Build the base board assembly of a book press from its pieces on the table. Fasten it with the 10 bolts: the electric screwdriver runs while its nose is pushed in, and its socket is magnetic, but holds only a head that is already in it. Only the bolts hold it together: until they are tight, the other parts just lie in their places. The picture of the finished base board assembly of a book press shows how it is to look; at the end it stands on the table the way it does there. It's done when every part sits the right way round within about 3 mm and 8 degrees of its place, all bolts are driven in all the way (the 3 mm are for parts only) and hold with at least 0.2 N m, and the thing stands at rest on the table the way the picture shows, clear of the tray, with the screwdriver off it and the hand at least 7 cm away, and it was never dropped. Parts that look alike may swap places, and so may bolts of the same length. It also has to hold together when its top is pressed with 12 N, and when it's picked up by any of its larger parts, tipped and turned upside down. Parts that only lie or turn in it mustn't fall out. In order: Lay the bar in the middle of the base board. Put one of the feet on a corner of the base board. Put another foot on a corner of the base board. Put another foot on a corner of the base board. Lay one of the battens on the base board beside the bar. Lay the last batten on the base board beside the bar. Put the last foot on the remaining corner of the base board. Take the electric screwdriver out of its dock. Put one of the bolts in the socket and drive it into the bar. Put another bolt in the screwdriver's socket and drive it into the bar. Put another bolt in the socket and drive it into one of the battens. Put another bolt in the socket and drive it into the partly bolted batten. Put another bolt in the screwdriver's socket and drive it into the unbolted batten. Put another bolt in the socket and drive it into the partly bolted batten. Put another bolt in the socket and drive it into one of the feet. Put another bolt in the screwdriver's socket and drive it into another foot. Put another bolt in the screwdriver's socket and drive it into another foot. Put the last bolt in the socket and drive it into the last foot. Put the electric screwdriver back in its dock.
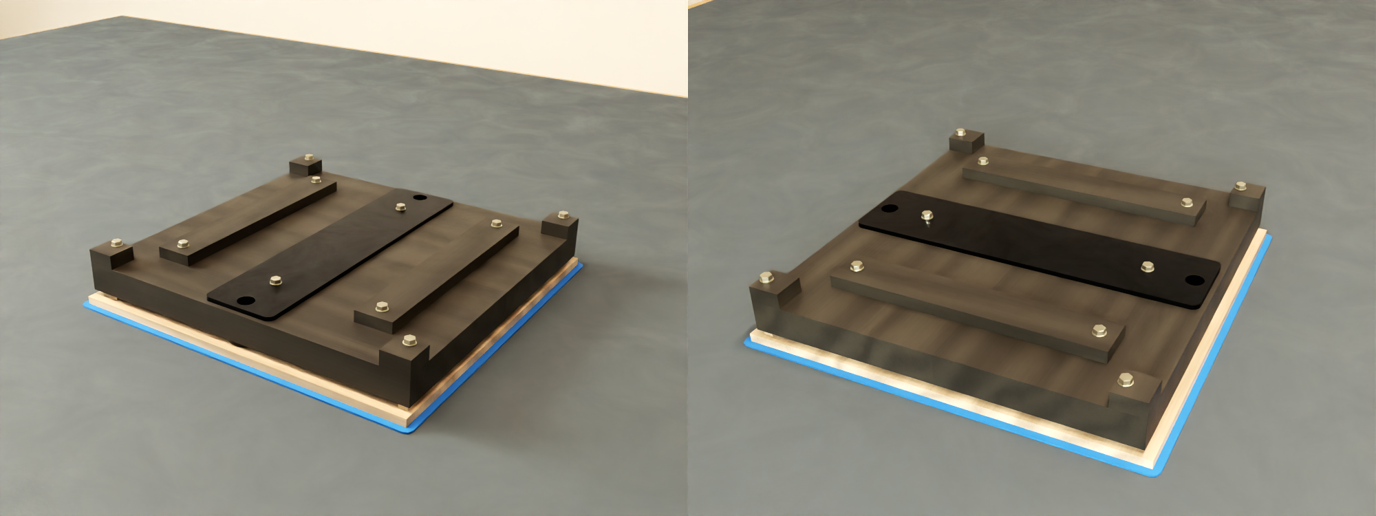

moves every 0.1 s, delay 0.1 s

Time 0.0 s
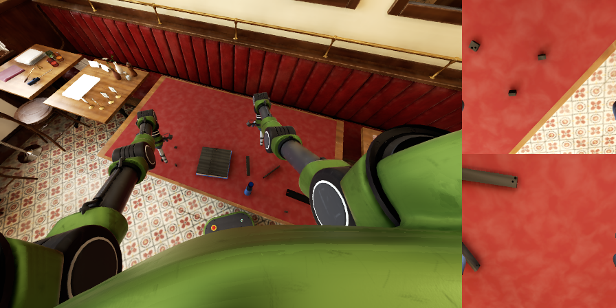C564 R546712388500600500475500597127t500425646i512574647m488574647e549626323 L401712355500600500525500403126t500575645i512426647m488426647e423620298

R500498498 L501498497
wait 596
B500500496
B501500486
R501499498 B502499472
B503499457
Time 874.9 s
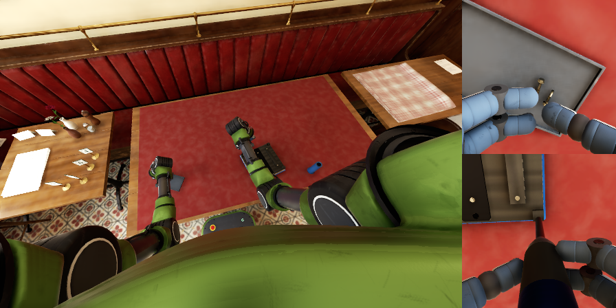C564 R522707364498600498413497451019t500483627i512521631m488516630e545653278 L401736318501600500400501490003t500511630i512491631m488491630e444656241

R500508499
R500508499t500506497m500496498
R501509499t500507497i500491497
R501509498
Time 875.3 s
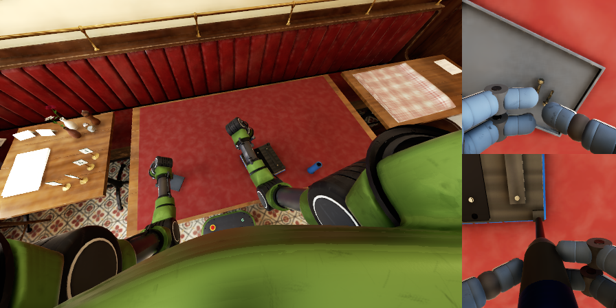C564 R522708365498600499413498451019t500483627i512521630m488516629e545653279 L401736318501600500400501490003t500511630i512491631m488491630e444656241

R501510498t500508496i500490496m500495498
hold
R501510498t500509496i500489496
R501510498m500494498
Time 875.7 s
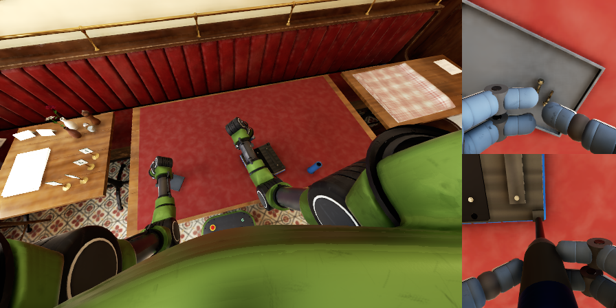C564 R522708365498600499413498451019t500483626i512521630m488516629e545653280 L401736318501600500400501490003t500511630i512491631m488491630e444656242

R501511498
hold
R501510498
hold
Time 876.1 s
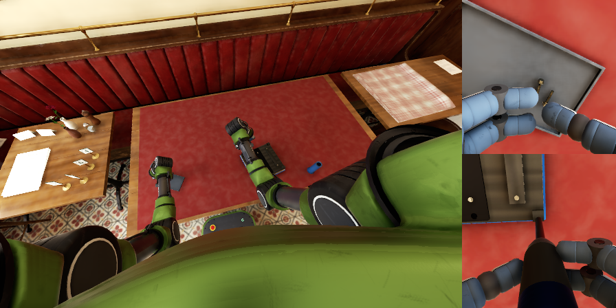C564 R522708365498600499413498451019t500483627i512521630m488516629e545653280 L401736318501600500400501490003t500511630i512491631m488491630e444656242

Rt500514493i500485494m500491496
R502510498t500517489i500482492m500488494
Rt500518489m500487494
Rt500517489m500488494
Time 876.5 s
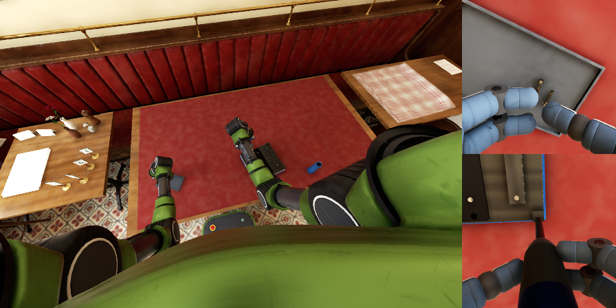C564 R522709365498600498413498451019t500483626i512521630m488516629e545653280 L401736318501600500400501490003t500511630i512491631m488491630e444656242

R501510498
hold
Rt500517490
hold
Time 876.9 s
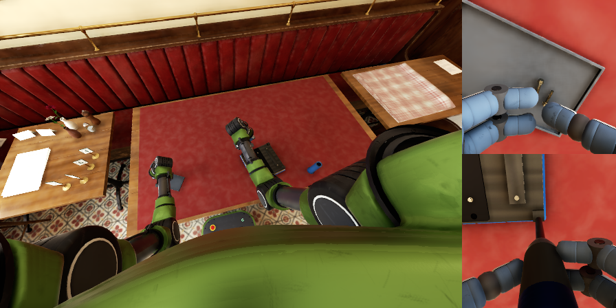C564 R522709365498600498413497451018t500483626i512521630m488516629e545653280 L401736318501600500400501490003t500511630i512491631m488491630e444656242

hold
hold
R501510498
hold
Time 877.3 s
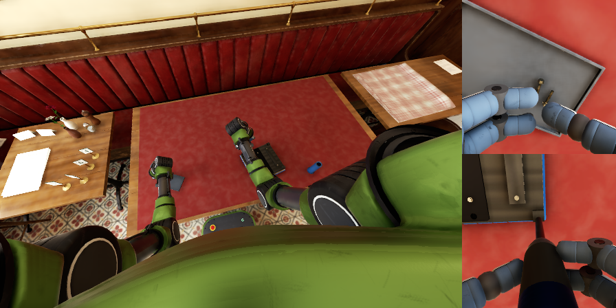C564 R522709365498600498413498451018t500483626i512521630m488516629e545653280 L401736318501600500400501490003t500511630i512491631m488491630e444656242

hold
hold
R501510498
hold
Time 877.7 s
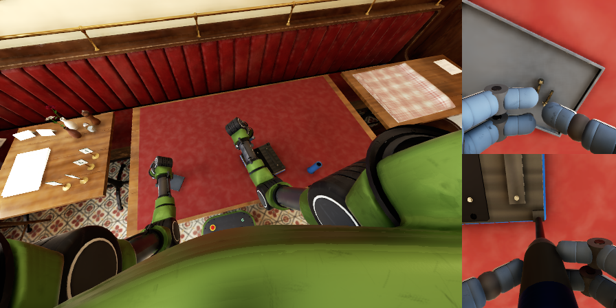C564 R522709365498600498413498451018t500483626i512521630m488516629e545653280 L401736318501600500400501490003t500511630i512491631m488491630e444656242

hold
R501510498
hold
hold
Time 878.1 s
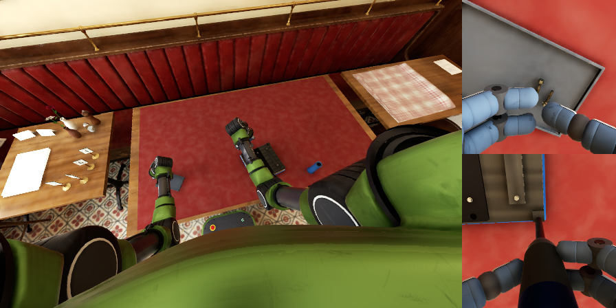C564 R522709365498600498413498451018t500483626i512521630m488516629e545653280 L401736318501600500400501490003t500511630i512491631m488491630e444656242

R501510498
hold
hold
hold
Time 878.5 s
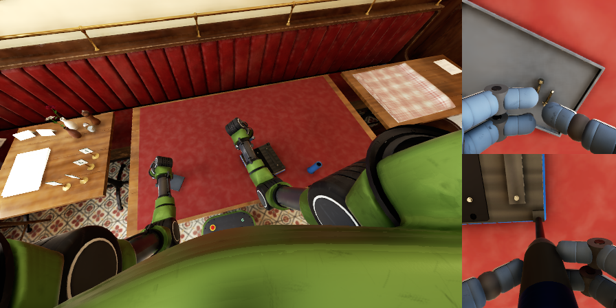C564 R522709365498600498413498451018t500483626i512521630m488516629e545653280 L401736318501600500400501490003t500511630i512491631m488491630e444656242

R502510498
hold
hold
R501510497
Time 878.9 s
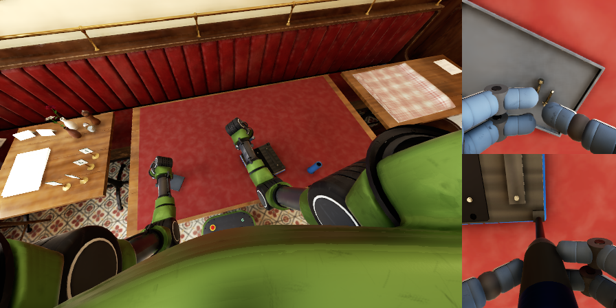C564 R522709365498600498413498451018t500483626i512521630m488516629e545653280 L401736318501600500400501490003t500511630i512491631m488491630e444656242

hold
R501511498
hold
hold
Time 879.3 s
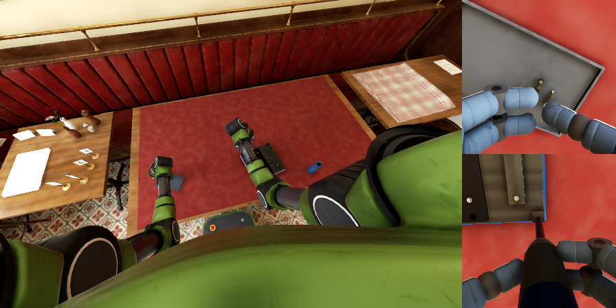C564 R522710365498600499413498451018t500483626i512521630m488516629e545653280 L401736318501600500400501490003t500511630i512491631m488491630e444656242

L501500500
R501510498
hold
R501511498
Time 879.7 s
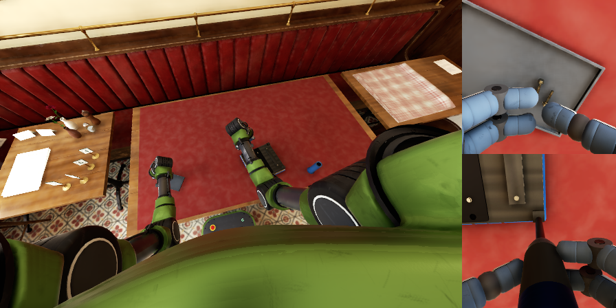C564 R522710365498600498413498451018t500483626i512521630m488516629e545653280 L401736318501600500400501490003t500511630i512491631m488491630e444656242

Rt500516490
hold
R501510498
R501511498500501500500
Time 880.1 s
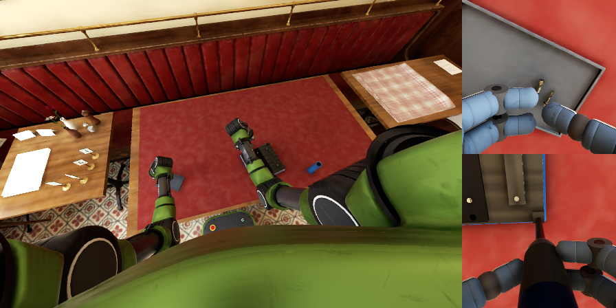C564 R522710366498600498413498451018t500483626i512521630m488516629e545653280 L401736319501600500400501490003t500511630i512491631m488491630e444656242

hold
hold
hold
hold
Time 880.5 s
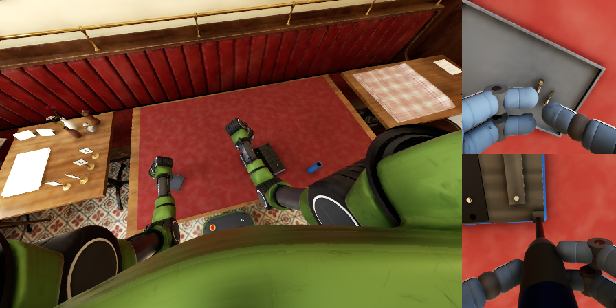C564 R522710365498600498413498451018t500483626i512521630m488516629e545653280 L401736318501600500400501490003t500511630i512491631m488491630e444656242

hold
hold
hold
hold
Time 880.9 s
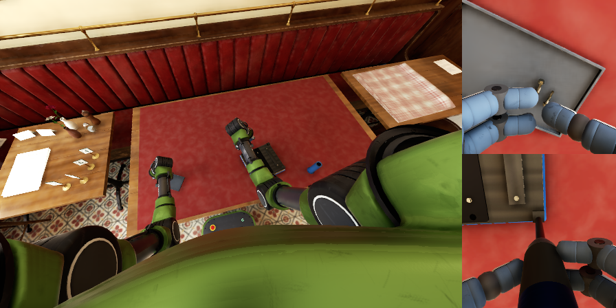C564 R522710365498600498413498452018t500483626i512521630m488516629e545653280 L401736318501600500400501490003t500511630i512491631m488491630e444656242

hold
hold
hold
hold
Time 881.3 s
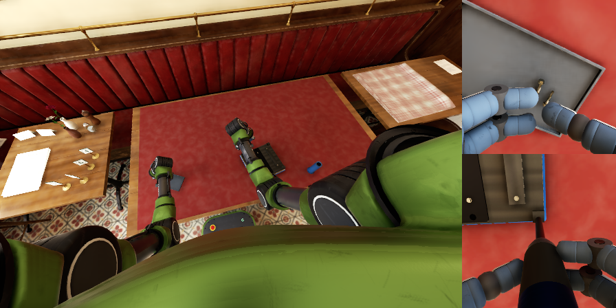C564 R522710365498600498413498452018t500483626i512521630m488516629e545653280 L401736318501600500400501490003t500511630i512491631m488491630e444656242

hold
hold
L501502500500497500500
L502509499501492500500
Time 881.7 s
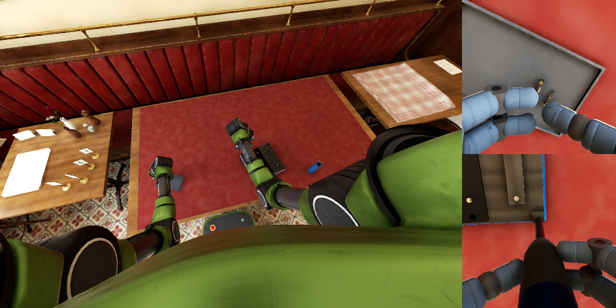C564 R522710365498600498413498452018t500483626i512521630m488516629e545653280 L401736318501600500400501490003t500511630i512491631m488491630e444656242

L502515498501487500500
L502518497501485500500
L501518497500486500500
L501515498
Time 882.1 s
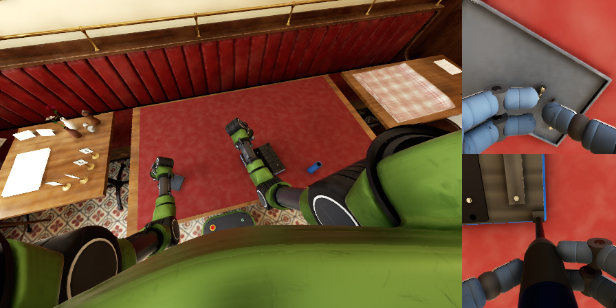C564 R522710365498600498413498452018t500483626i512521630m488516629e545653280 L401740318501600501402501478003t500511630i512491631m488491630e444655245

L501513499
L500510500
L500508500
L500506500
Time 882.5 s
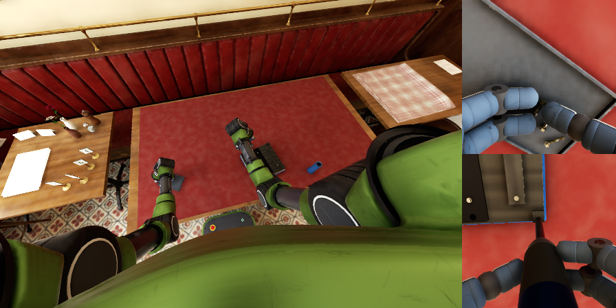C564 R522710365498600498413498452018t500483626i512521630m488516629e545653280 L401744317501600501404501472003t500511630i512491631m488491630e443655246

L501505500t500495500i500505499m500505500
hold
Lt500498499i500502499m500501500
Lt500497499i500503499m500502499
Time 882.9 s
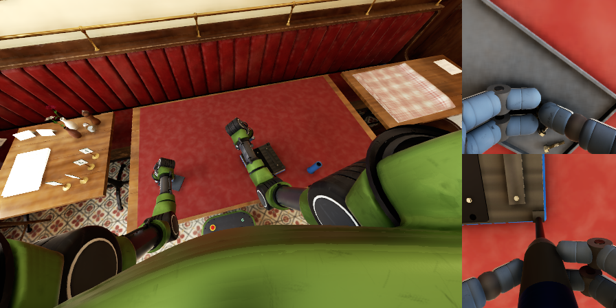C564 R522710366498600498413498452018t500483626i512521630m488516629e544653280 L401745318501600501404501472000t500506629i512494630m488494631e443655247

Lt500497498i500503498m500502498
Li500504499
L501500499t500497499m500503499
L502498499t500497499i500503499m500503499
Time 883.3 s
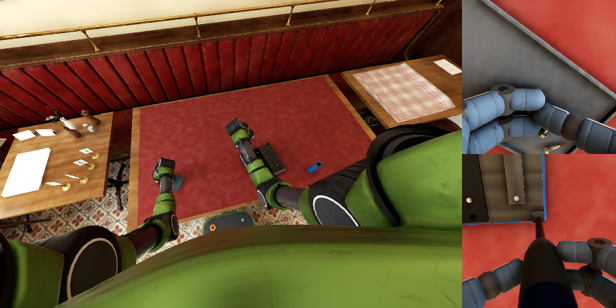C564 R522710365498600498413498452018t500483626i512521630m488516629e545653280 L401746317501600501404501472000t500505627i512496629m488495629e443655247

L504496499i500503499
L507496498t500496498i500504498m500503498
L509498498m500503498
hold
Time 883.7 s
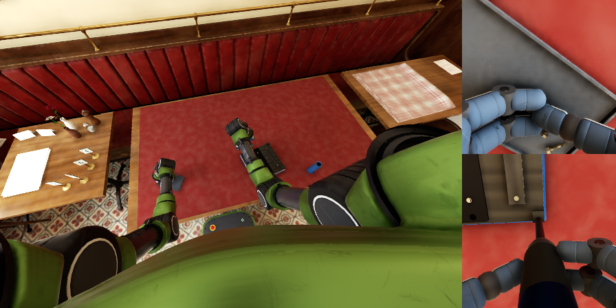C564 R522710365498600498413498452018t500483626i512521630m488516629e545653280 L402745317501600501404501472000t500504627i512496630m488497629e443655246

Li500504498
hold
hold
Lt500501500i500500499m500499500
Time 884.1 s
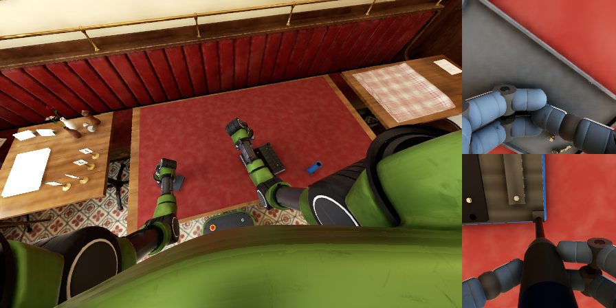C564 R522710365498600498413498452018t500483626i512521630m488516629e544653280 L404745317501600501404501472000t500503627i512497630m488497629e444655246

Lt500505502i500496501m500495501
Lt500508502i500494501m500493501
Lm500494501
Lt500504501
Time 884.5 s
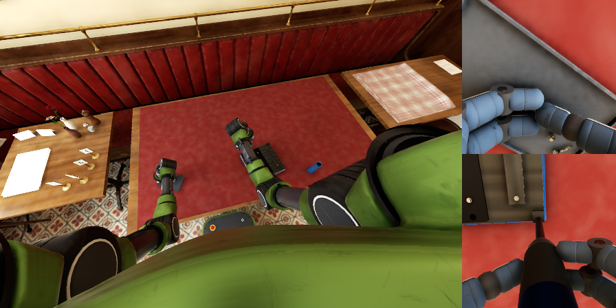C564 R522710365498600498413498452018t500483626i512521630m488516629e545653280 L404745317501600501404501472000t500509629i512493630m488492630e444655246

Li500498500
hold
L501498500
L501493501
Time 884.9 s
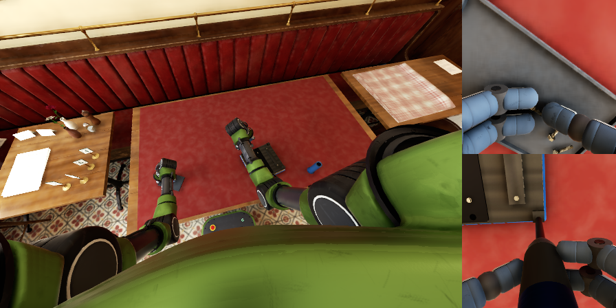C564 R522710365498600498413498452018t500483626i512521630m488516629e545653280 L404745317501600501404501472004t500511629i512490631m488490631e444655245

L500488503500499500500
L499483507500497500500
L498480511500496500500
L497480514500496500500
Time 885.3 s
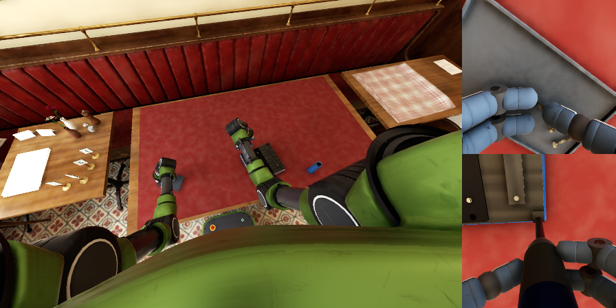C564 R522710365498600498413498452018t500483626i512521630m488516629e545653280 L404742317501600501404501471004t500511629i512490631m488490631e444655245

L497483513500496500500
L498489509
hold
hold
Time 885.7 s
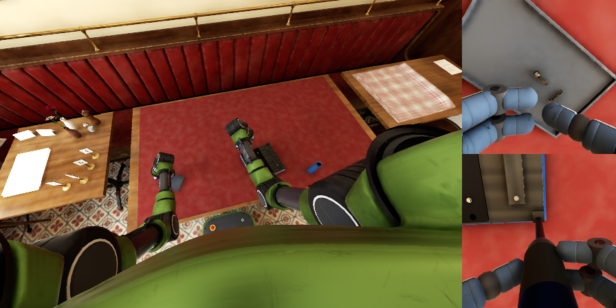C564 R522710365498600498413498452018t500483626i512521630m488516629e545653280 L402736321501600501406501467004t500511629i512490631m488490631e443654248

L501499501
hold
hold
hold
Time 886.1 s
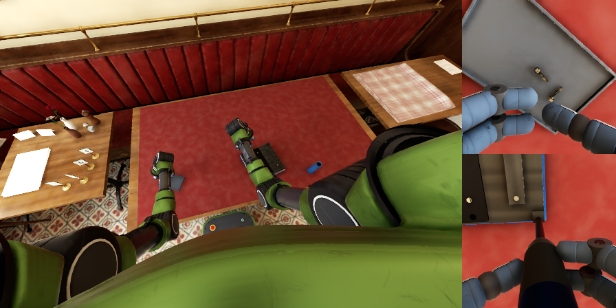C564 R522710365498600498413498452018t500483626i512521630m488516629e545653280 L402736321501600501406501467004t500511629i512490631m488490631e443654248

hold
hold
hold
hold
